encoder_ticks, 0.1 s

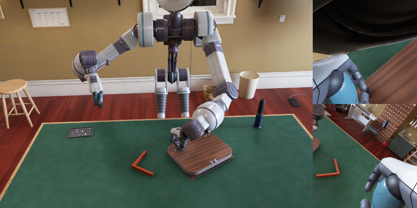R joints 35 57 10 122 63 -88 11, 604 -439 1053, 0 1 -100, 98 22 0, 9, tips 24 37 133, 26 79 135, 9 54 93. L joints 75 11 -50 65 85 -107 -110, 696 -35 813, -2 -15 -99, 89 44 -9, 0, tips 25 -45 133, 28 -69 136, 8 -56 79. Torso joints 475. Base. Camera 1793 -144 1795, -85 0 -53, 2 100 -3
2442,2701,2159,3431,2759,1050,2177,9,24,37,133,26,79,135,9,54,93,2900,2176,1477,2789,3016,832,801,0,25,-45,133,28,-69,136,8,-56,79,475,0,0,2048

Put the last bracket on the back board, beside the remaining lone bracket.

2442,2701,2159,3431,2759,1050,2177,9,24,37,133,26,79,135,9,54,93,2898,2175,1476,2784,3013,835,795,0,25,-48,132,28,-65,133,9,-56,79,475,0,0,2048
